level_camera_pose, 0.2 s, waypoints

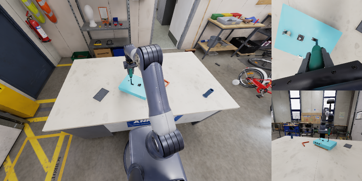R -45 578 619, 0 100 -1, -96 0 -27, 31. Base. Head -6 54. Camera 801, 0 81 59, 100 0 0
R489644405500600499404500473031 B500500500 E500500

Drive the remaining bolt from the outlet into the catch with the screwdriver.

R489644405500600499404500473001
